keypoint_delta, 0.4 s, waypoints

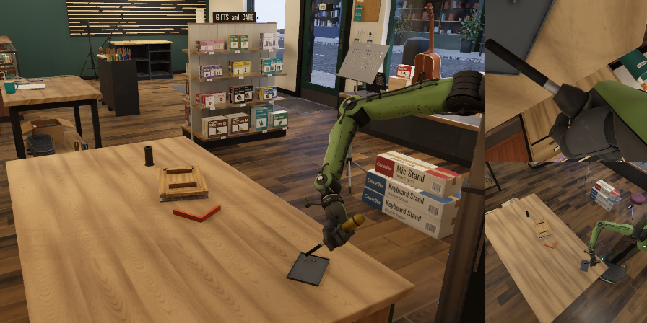R 256 614 1027, -40 2 -92, 65 71 -27, 0, tips 35 65 102, 20 39 66, 5 38 66, -10 36 59. Base. Camera 750, 0 34 94, 100 -1 0

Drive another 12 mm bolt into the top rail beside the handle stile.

R451472545495515504503502500t500501499i501508491m500508494r499508494 B500500500
